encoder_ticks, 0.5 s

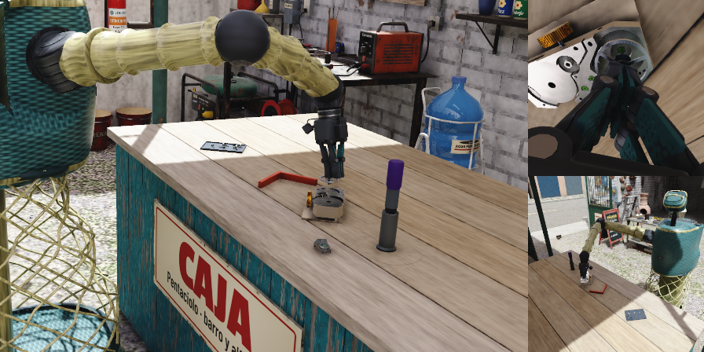R joints 118 60 46 102 -93 -76 116, 731 -485 91, 4 -24 -97, 97 22 -2, 1. Torso joints 580. Base. Camera -352 -1967 643, 48 82 -30, 87 -49 6
3394,2730,2575,3212,993,1184,3370,1,580,0,0,2048

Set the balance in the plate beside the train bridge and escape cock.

3378,2730,2573,3209,981,1194,3389,0,578,0,0,2048
